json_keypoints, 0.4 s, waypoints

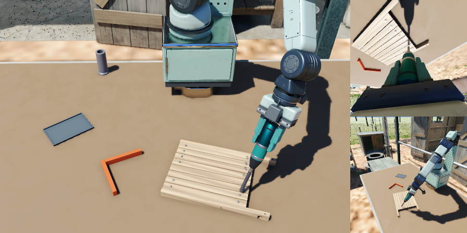R 506 149 183, 29 -31 -90, 66 75 -5, 37. Camera 1209 -91 915, -74 0 -67, 1 100 0
{"arm": {"points": [471.1, 187.0, 292.0, 486.9, 128.1, 184.9, 524.4, 170.7, 182.0]}}

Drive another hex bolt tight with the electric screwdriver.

{"arm": {"points": [489.2, 143.1, 324.4, 497.6, 119.3, 206.7, 510.6, 134.4, 206.2]}}
